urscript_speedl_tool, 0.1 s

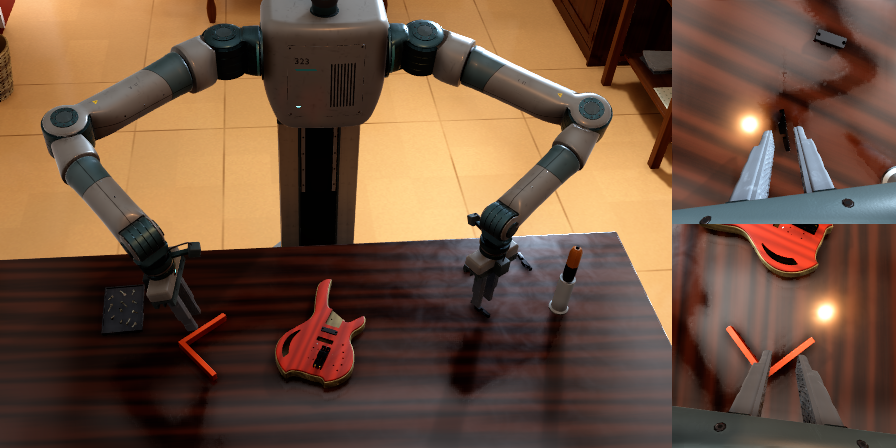R -280 1397 1161, 29 96 3, -3 4 -100, 32. L 395 1502 1325, 0 100 0, 80 0 60, 27. Base. Camera 1547, 2 69 72, 100 -3 0

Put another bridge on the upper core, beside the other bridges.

speedl(in_tool([0.000, 0.000, 0.000, 0.00, 0.00, 0.00]), a=5) # right
rq_move(192) # right
speedl(in_tool([0.000, 0.000, 0.070, 0.00, 0.01, -0.09]), a=5) # left
rq_move(201) # left
set_base([0.000, 0.000, 0.00])
